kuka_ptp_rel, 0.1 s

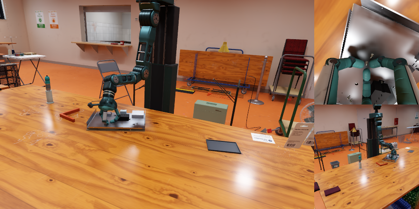R joints 3 7 88 19 -60 149, 484 6 12, 0 -1 -100, -92 -39 0, 15, tips 0 -16 136, 14 8 136, -14 8 136. Torso joints 715. Base. Camera 1225 714 494, -83 -45 -34, -49 87 5

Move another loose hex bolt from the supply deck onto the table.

GRIP(5.7)
SET_thumb({thumb_x 0.0, thumb_y 2.0, thumb_z 0.0})
SET_index({index_x -1.1, index_y -1.0, index_z -0.1})
SET_middle({middle_x 1.5, middle_y -0.5, middle_z 0.0})
